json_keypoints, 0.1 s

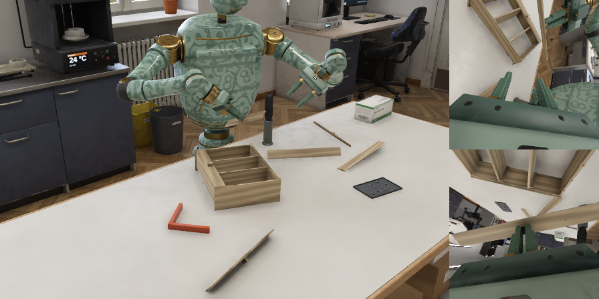R 540 -91 236, 23 74 -63, -90 -8 -42, 7. L 508 144 267, -10 -74 -67, -75 -38 53, 50. Base. Camera 2042 -697 834, -86 31 -41, 34 94 0
{"right": {"points": [512.5, -179.2, 311.8, 552.5, -89.7, 241.3, 528.2, -91.8, 230.0]}, "left": {"points": [520.3, 232.8, 346.9, 481.9, 131.0, 285.3, 534.7, 157.7, 248.0]}, "base": [0.0, 0.0, 0.000]}

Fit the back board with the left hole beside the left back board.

{"right": {"points": [534.8, -187.8, 307.9, 569.9, -120.6, 214.2, 550.8, -122.0, 208.3]}, "left": {"points": [505.8, 241.2, 336.8, 472.5, 158.3, 250.4, 522.2, 191.0, 224.3]}}
